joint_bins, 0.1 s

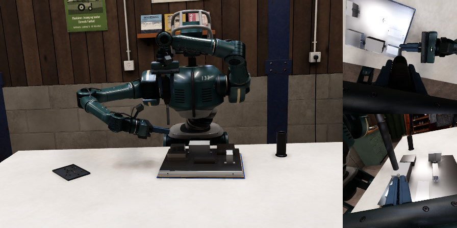R joints 86 61 -100 104 -16 62 -96, 381 -112 897, -29 92 -27, 95 30 0, 2. L joints 123 -5 -86 70 -59 102 -100, 378 -101 1064, 0 0 -100, 1 -100 0, 33. Torso joints 258. Base. Camera 1792 35 1279, -97 -8 -21, -8 100 -5

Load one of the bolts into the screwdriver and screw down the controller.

129 128 129 128 128 130 129 1 128 128 128 128 128 128 128 35 128 128 128 128
